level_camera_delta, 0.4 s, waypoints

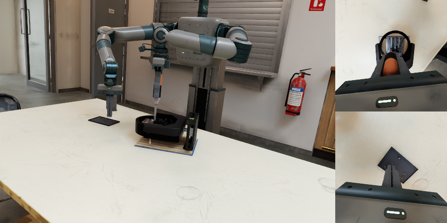R -289 430 1448, 1 100 -1, -100 1 -4, 2. L -28 243 1197, -1 100 1, 8 -1 100, 35. Base. Camera 475, 2 26 97, 100 -8 0

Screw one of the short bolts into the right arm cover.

R492467495480471484498 L497478502500500500490 B500500500
